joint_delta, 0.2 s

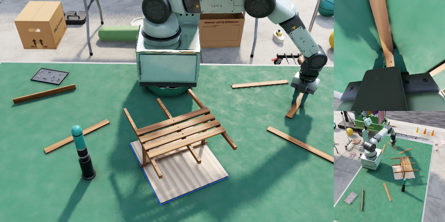R joints -71 73 13 67 -18 42 123, 128 557 14, 0 0 -100, -57 -82 0, 24. Camera 1165 22 910, -73 -2 -68, -2 100 0

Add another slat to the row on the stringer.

R500500500500500500500476
